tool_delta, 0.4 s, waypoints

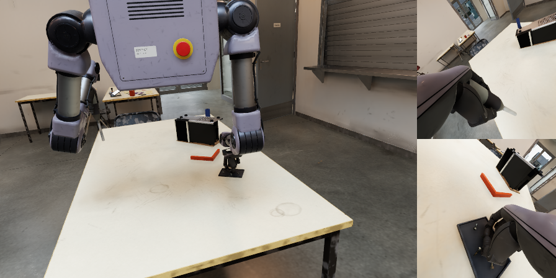R 65 593 1180, -2 100 -4, -33 3 94, 0, tips 16 40 107, 21 52 108, 5 44 68, -12 41 60, -27 38 55. L -529 232 1164, 0 100 0, 17 0 -99, 23, tips 15 -20 124, 22 -61 125, 5 -55 124, -12 -43 55, -28 -40 50. Base. Camera 591, -2 33 94, 100 7 0

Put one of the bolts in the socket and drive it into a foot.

R500500496t501501500i500498499m500500497r500501498l500500499 L500500499500500500485t506461486i498527486m500506497r500500500l500501501 B500500500
